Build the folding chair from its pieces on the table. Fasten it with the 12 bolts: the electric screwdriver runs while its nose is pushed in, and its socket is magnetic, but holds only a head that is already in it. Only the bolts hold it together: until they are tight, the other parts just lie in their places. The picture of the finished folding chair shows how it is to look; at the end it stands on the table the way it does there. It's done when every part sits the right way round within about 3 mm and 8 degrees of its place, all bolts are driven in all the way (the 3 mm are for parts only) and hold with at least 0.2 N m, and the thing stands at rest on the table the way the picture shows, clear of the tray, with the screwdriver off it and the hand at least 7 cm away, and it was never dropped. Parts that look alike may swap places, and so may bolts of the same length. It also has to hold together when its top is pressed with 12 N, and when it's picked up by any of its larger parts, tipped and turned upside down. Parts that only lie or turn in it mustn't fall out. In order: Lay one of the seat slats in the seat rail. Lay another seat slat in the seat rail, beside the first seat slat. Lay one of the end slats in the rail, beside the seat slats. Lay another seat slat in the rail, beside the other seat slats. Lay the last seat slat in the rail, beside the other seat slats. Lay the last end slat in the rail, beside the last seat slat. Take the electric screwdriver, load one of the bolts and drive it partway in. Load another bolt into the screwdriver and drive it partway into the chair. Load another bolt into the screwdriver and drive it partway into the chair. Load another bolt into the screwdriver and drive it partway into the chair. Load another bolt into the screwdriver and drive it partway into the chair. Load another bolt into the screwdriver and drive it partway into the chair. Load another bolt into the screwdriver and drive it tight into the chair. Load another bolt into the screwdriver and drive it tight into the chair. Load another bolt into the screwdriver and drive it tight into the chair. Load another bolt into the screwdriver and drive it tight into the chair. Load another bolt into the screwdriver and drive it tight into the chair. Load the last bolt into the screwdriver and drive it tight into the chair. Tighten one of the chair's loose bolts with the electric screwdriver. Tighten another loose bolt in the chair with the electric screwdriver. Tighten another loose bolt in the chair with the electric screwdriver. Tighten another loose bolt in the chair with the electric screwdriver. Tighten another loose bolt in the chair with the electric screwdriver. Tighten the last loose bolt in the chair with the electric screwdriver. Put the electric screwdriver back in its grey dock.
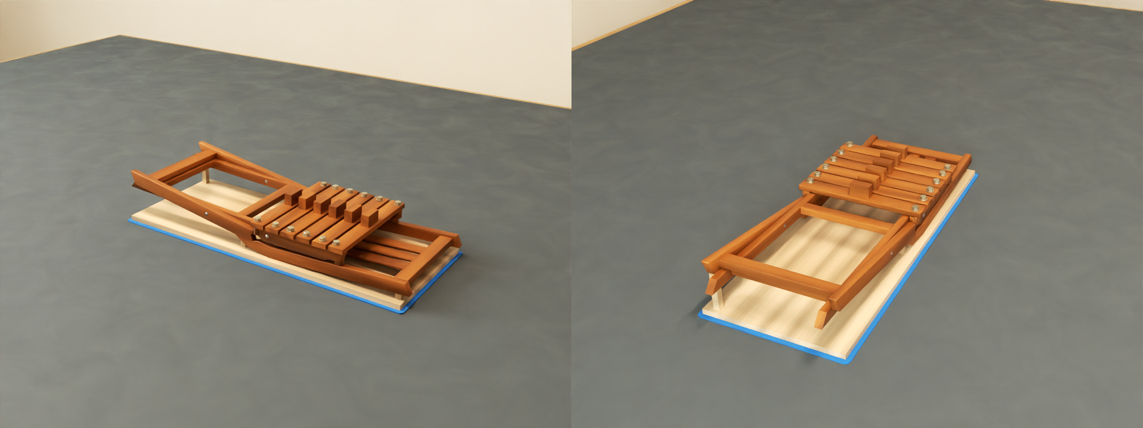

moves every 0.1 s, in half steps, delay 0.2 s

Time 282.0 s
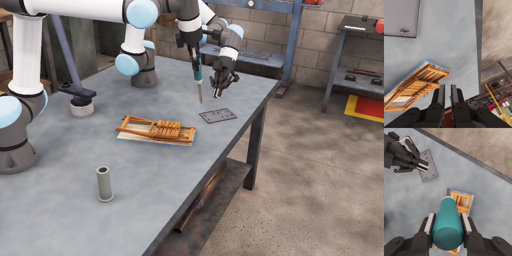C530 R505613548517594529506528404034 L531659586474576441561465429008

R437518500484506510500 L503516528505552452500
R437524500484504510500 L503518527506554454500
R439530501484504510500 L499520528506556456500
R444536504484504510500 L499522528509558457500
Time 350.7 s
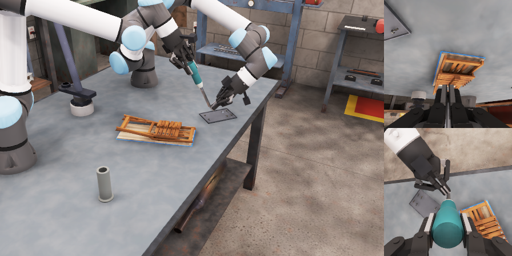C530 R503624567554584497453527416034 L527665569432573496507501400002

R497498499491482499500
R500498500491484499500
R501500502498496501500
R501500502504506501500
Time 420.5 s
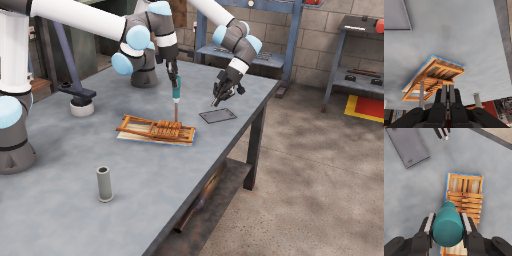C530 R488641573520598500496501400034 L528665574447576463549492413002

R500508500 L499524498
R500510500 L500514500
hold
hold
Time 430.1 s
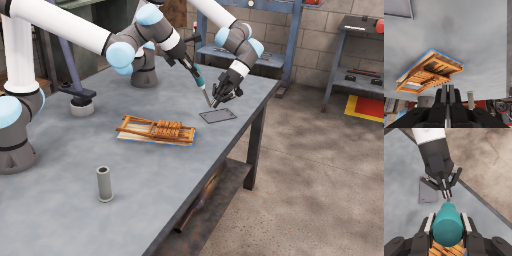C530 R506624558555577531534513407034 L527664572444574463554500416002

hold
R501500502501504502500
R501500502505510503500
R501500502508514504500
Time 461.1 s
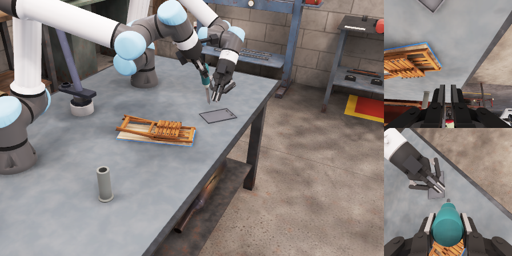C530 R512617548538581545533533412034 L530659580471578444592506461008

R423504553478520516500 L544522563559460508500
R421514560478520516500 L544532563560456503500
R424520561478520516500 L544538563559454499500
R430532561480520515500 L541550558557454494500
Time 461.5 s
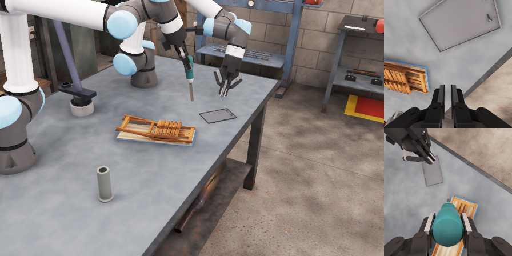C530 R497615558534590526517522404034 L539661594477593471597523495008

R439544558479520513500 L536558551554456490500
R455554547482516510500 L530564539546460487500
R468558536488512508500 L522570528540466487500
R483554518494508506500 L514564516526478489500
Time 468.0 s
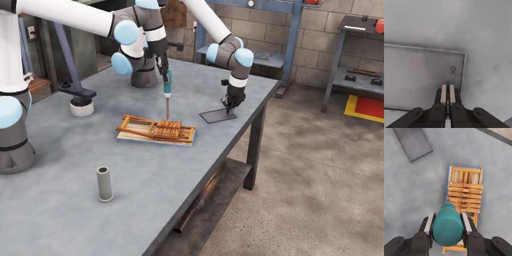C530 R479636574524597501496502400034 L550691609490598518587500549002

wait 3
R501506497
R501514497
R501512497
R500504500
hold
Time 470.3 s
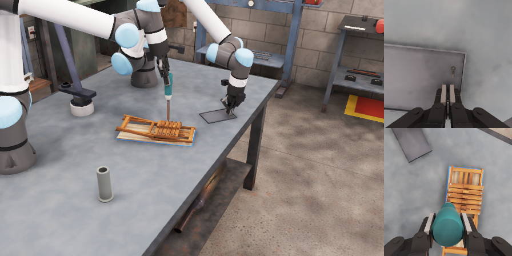C530 R480639574524597500496502400034 L550691609489598518587500549002

hold
hold
hold
hold
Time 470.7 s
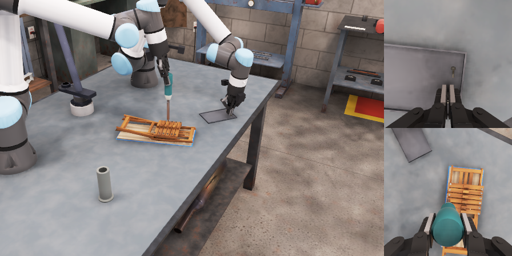C530 R480639574524597500496502400034 L550691609489598518587500549002

hold
R500502500
R502508499
R500508500
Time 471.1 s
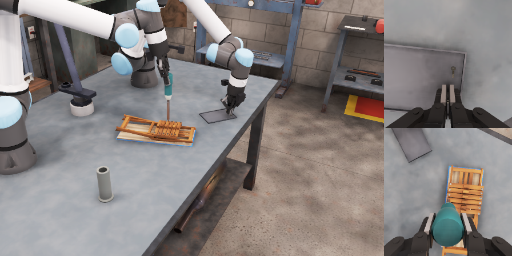C530 R480639574524597500496502400034 L550691609489598518587500549002

hold
R500500500
hold
hold
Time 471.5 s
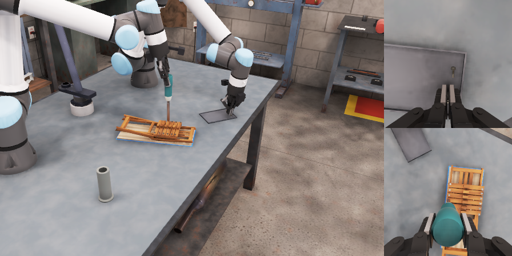C530 R480640574524597500496501400034 L550691609489598518587500549002

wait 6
R500502500 L499498498
R500504500 L499490498
R501508502 L499476498
R501510502 L499462498498502501500
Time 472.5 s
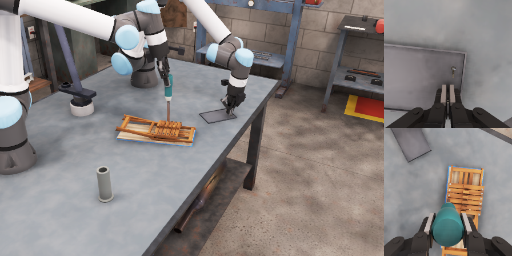C530 R480640574524597500496501400034 L550691608489598518587500549002

L493450492491510505500
R500508500 L489444485482518508500
L481444475474524511500
L472448465466530511500
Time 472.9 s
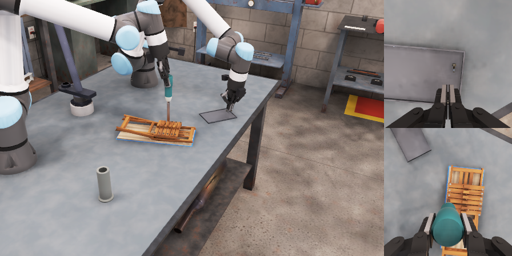C530 R480641574524597500496501400034 L549683607489598516589503546002

R498508501 L467454458461534511500
L466460454461534509500
L465464451460532505500
L463468447459532503500
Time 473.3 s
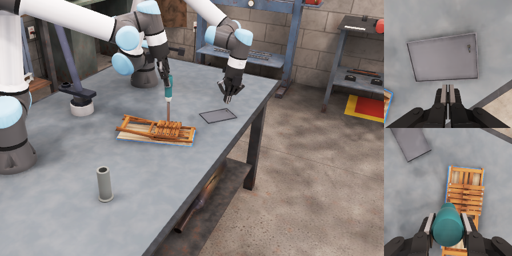C530 R480641574524597500496501400034 L544671600483599496596517523002

L462476443458534501500
L461480441455534498500
R500508500 L462488443454532496500
L464494449456530494500
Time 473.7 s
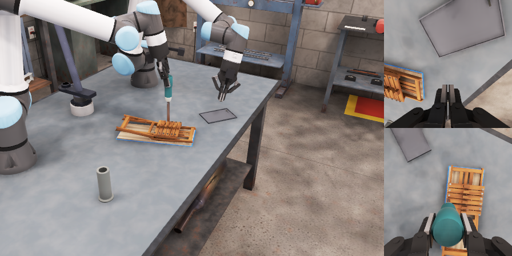C530 R480641574524597500496501400034 L535664589477593472597522493002

L471510457460526492500
L478522467464520493500
L487530479475514496500
L494532487486508496500
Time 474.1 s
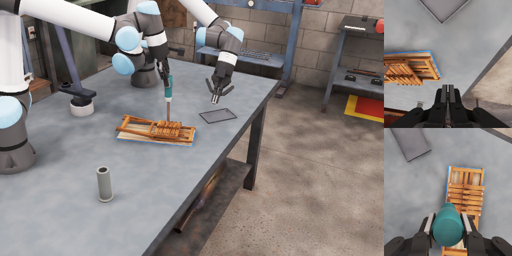C530 R480641574524597500496501400034 L528663578473582450593510465002

R501508502 L498526494
L497518499
R500508500
hold
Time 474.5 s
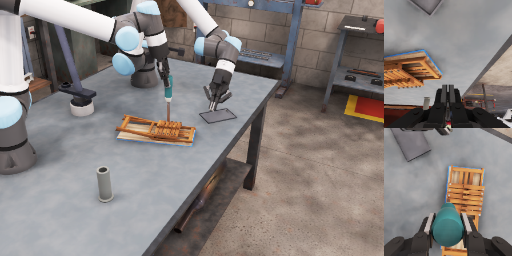C530 R480641574524597500496501400034 L526670574471576442591503458002

R500508500
hold
R500508500
hold
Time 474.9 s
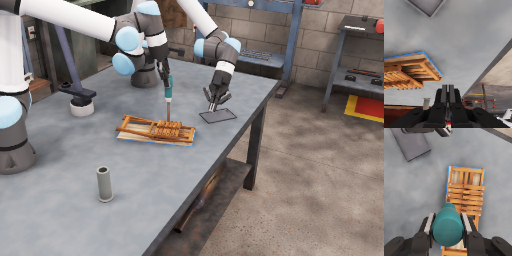C530 R480641574524597500496501400034 L526670574471576442591503458002

hold
R498508501
hold
R500508500
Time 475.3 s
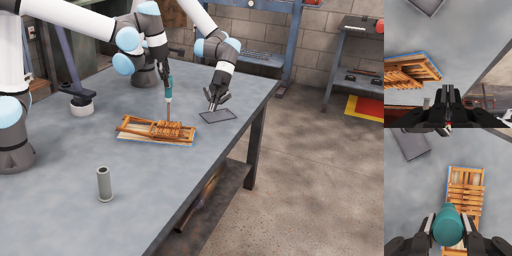C530 R480641574524597500496501400034 L526670574471576442591503458002

hold
hold
R500508500
hold
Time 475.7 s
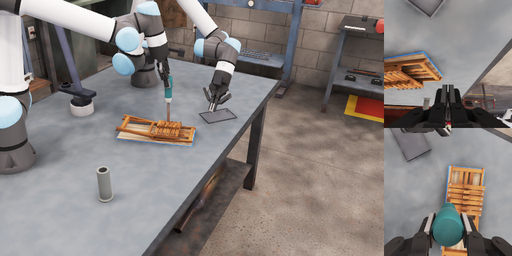C530 R480642574524597500496501400034 L526670574471576442591503458002

hold
R500508500
hold
hold
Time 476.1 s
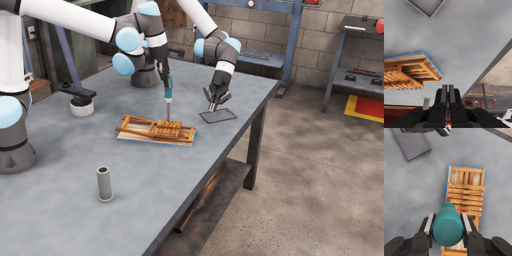C530 R480642574524597500496501400034 L526670574471576442591503458002

hold
hold
R500502500
R499498498502500499500
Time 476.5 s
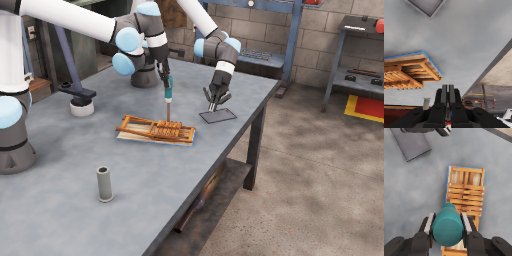C530 R480642574524597500496501400034 L526670574471576442591503458002

R492498488509500495500
R484502472518500490500
R478504461527500487500
R476510453531500485500
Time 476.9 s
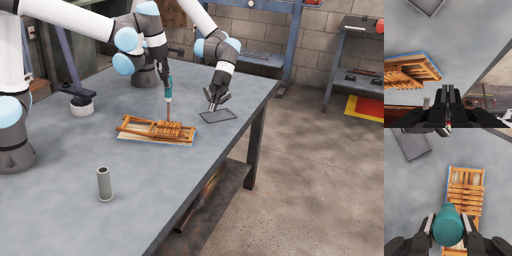C530 R479641573525597503496504400034 L526670574471576442591503458002

R476514453531500485500
R478518454534500487500
R481520462528500489500
R482516472523500492500
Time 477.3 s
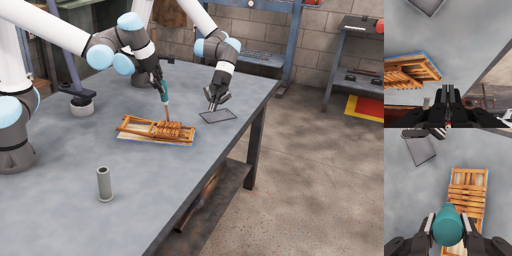C530 R474643563537590524498527404034 L526670574471576442591503458002

R489504480515500495500
R498492488
R507478489
R515470487
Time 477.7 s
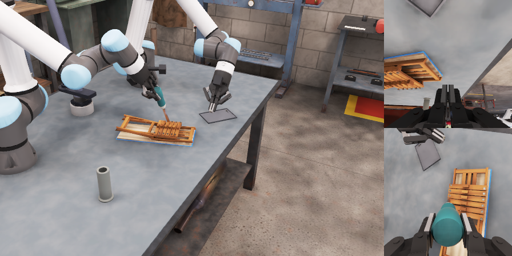C530 R471646556544581538500543410034 L526670574471576442591503458002

R509480491
R503492495
hold
hold
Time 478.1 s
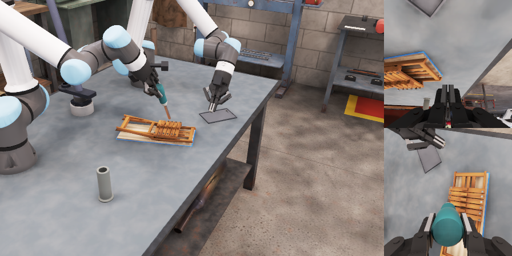C530 R473641554543581539500543410034 L526670574471576442591503458002

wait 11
R500498500
R499492498
R498484494
R504468486501504504500
R513454481502510506500
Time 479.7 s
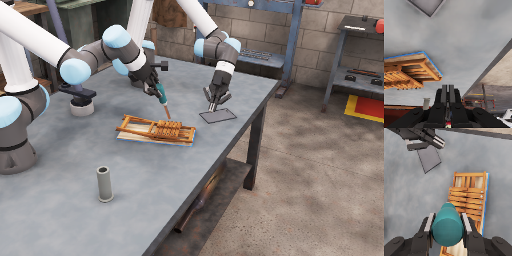C530 R473641554543581539500543410034 L526670574471576442591503458002

R537442477505516509500
R561440475506524513500
R578446476507528515500
R589450481506528513500 L500500500498500501500
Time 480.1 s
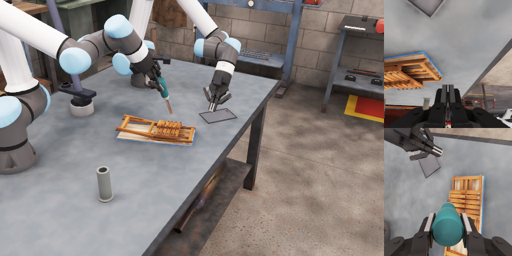C530 R476632550543582538492545411034 L526670574471576442591503458002

R595458487506528511500
R599464492508530510500
R592480497508532510500
R582496504508530510500
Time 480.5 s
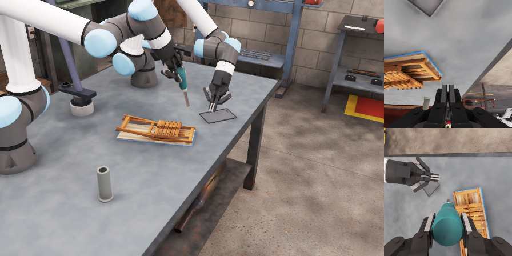C530 R495621546540586532468546417034 L526670574471576442591503458002

R561514513504522507500
R537530517503512503500
R518528517
R506520511
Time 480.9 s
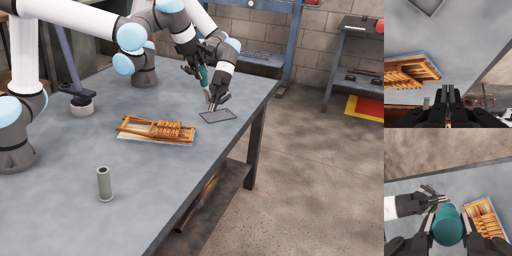C530 R513620546539588527448546428034 L526670574471576442591503458002

hold
R501504502
R500500500
hold
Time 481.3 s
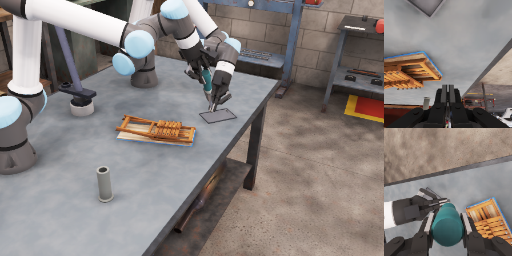C530 R515624549540588527447546429034 L526670574471576442591503458002

hold
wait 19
L501488491
L504470480
L504466480
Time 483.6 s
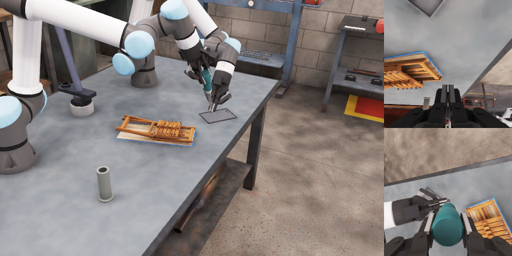C530 R515625549540588527447546429034 L526670574471576442591503458002

L501482491
L499496498
hold
hold
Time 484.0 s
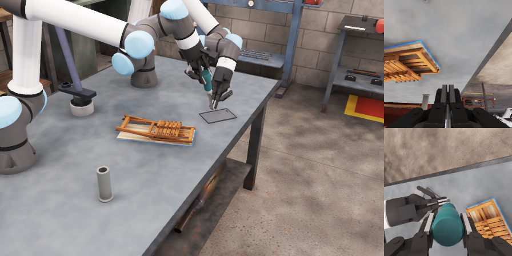C530 R515624549540587527447546429034 L526665571471576442591503458002

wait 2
R500500500499496498500
R500500500498488494500
R500500500497482491500
R500498500495480491500
hold
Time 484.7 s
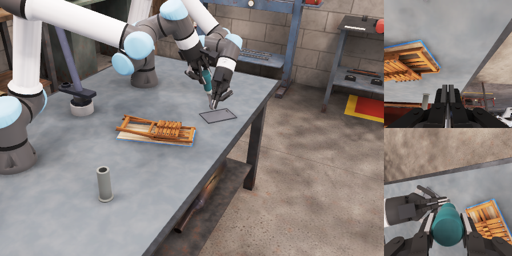C530 R515625549540587528451547427034 L526665571471576442591503458002

R500500500501502502500
R500502500503506503500
R500502500501504502500
R500500500
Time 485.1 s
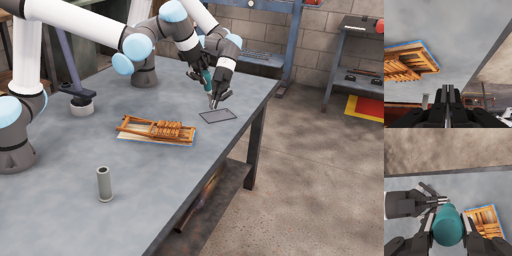C530 R515625549541586530458547423034 L526665571471576442591503458002

hold
hold
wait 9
L500500500500500500514
L500500500500500500503
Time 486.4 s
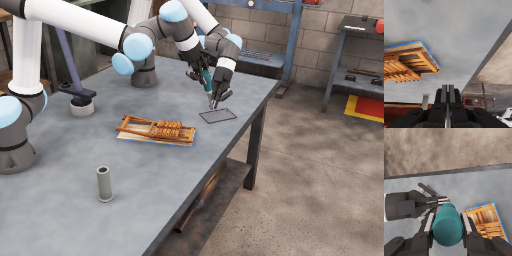C530 R515625549541586530456547423034 L526665571471576442591503458002

hold
R499494498 L504494505
R499488496 L506486511
R495476491 L512474523500506494500
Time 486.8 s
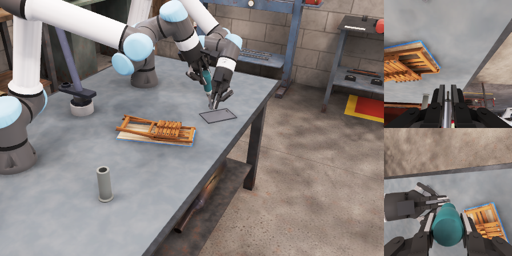C530 R515625549541587529456547423034 L526665571471576442591503458008

R490466489499498498500 L518466534499514485500
R477458495494494500500 L523470543497528472500
R464456506487490500500 L525482551497544459500
R450464521482486502500 L525496551499552452500
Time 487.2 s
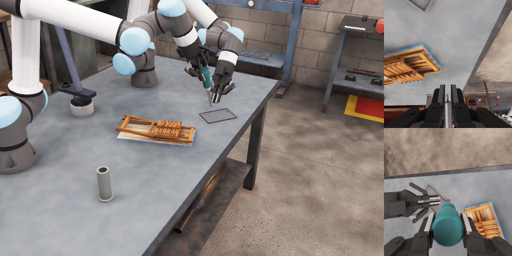C530 R514620547541587529457546422034 L529659577473578443587495452008

R440478535478482503500 L525504549501554451500
R435492545478480503500 L524510547501556453500
R432502548478480503500 L523512543503560453500
R436510547479482505500 L522518541506560456500
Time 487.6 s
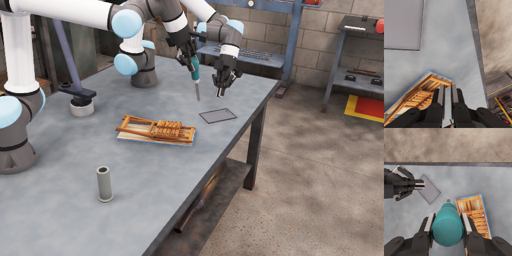C530 R502614552536591521467534412034 L535659588481585451555468423008

R438514548479480505500 L523520543507560458500
R441524549481480506500 L522522546508560460500
R441530551481480506500 L521524544509562459500
R447540549481482506500 L522528541510564461500
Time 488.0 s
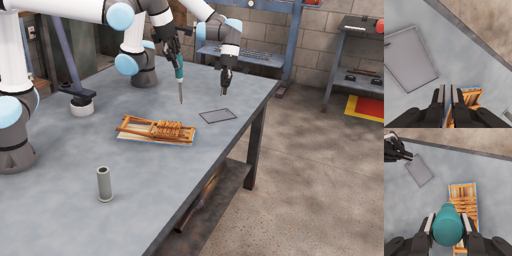C530 R488616563531594511480518404034 L540662598490591460503460408008

R456548546483482506500 L522532541513564464500
R469552534487486506500 L520538540516564465500
R479550520493492504500 L518540536516564467500
R489544510499496503500 L515546533518562471500
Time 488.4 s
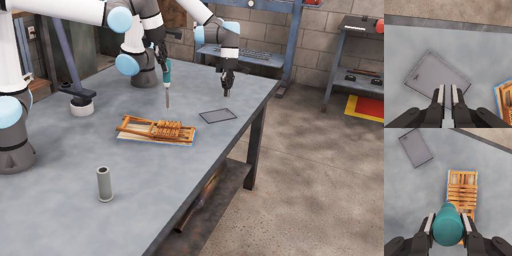C530 R477626573526596502493504400034 L545669607499595470450474417008

R497534505 L513550527516556473500
R501526502 L508554518513542481500
R500514500 L505554509509524489500
R499506498 L503544503504510494500
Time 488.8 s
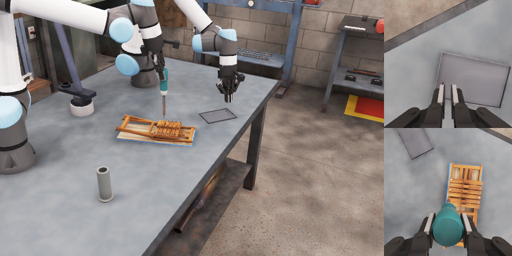C530 R476635575525597500496502400034 L548679613508598479416496446008

L500526500
L500514500
R500498500 L500504500500500500500
hold
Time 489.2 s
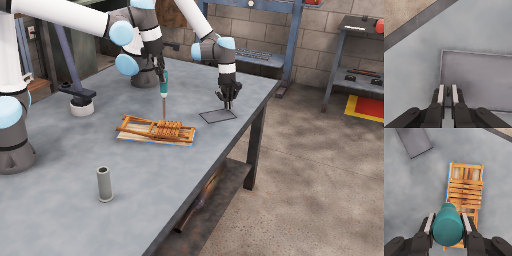C530 R476636575525597501496502400034 L549687614510598481412500452008

hold
hold
hold
hold
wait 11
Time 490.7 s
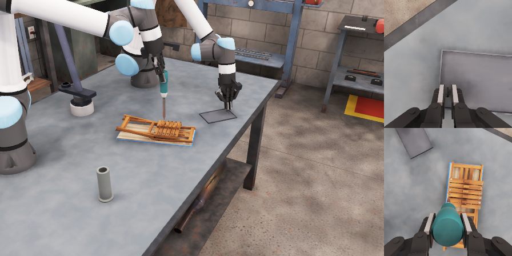C530 R476636575525597501496502400034 L549687614510598481412500452008

hold
hold
hold
hold
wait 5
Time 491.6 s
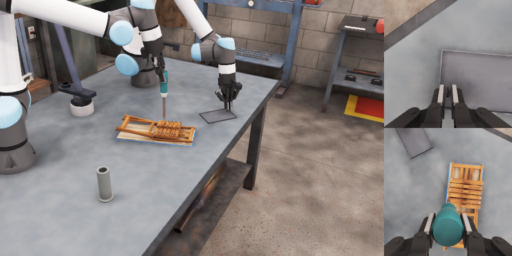C530 R476636575525597501496502400034 L549687614510598481412500452008

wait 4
L499504498
L499510498
L500514500
L500512500
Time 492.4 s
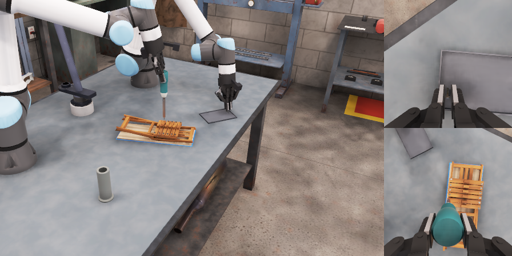C530 R476636575525597501496502400034 L548688614510598481412500452008

L500510500
L500506500
L498504501
L497504499
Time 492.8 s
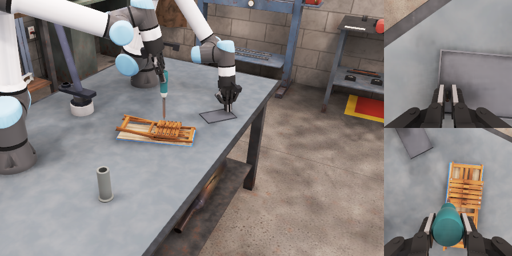C530 R476636575525597501496502400034 L548690614510598481412500452008

L497504499
L497504499
hold
hold
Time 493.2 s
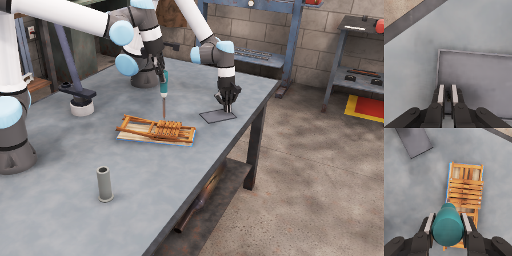C530 R476636575525597501496502400034 L548691614510598481412500452008

L500504500500500500495
hold
hold
hold
